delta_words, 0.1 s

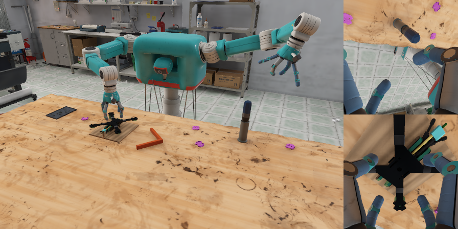R -299 542 1113, -1 100 0, -92 -1 40, 85, tips 0 -50 123, 49 0 123, 0 49 123, -50 0 123. L 437 296 982, -30 95 13, -77 -16 -62, 48, tips 0 30 111, 96 0 108, 0 -31 111, -95 0 109. Base. Camera 635, 0 44 90, 100 0 0

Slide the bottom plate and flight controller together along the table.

R up 6 away 1 tipaway 0 open 1t500500500i501500500m500500500r499500500 L right 0 close 1t500500500i500500500m500500500r498500498
